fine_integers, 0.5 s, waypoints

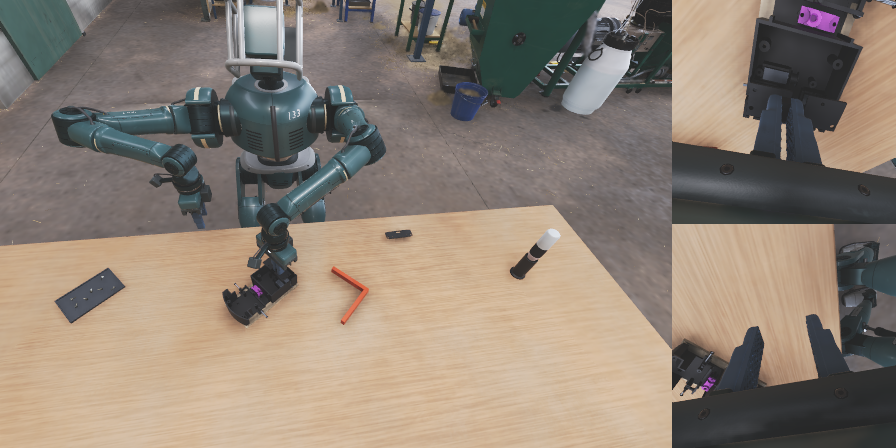R 339 -229 151, 0 0 -100, -100 0 0, 41. L 496 -20 88, 0 -1 -100, -79 -62 1, 7. Base. Camera 1005 12 863, -64 15 -75, 16 99 6
33865,-22904,15127,-22161,22235,-21,4090,49560,-1984,8843,28158,-13696,4,672,0,0,0

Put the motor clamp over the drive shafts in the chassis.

33867,-22897,15148,-22152,22226,-24,4090,49673,-1949,7494,28212,-13723,-28,458,-7,-8,0
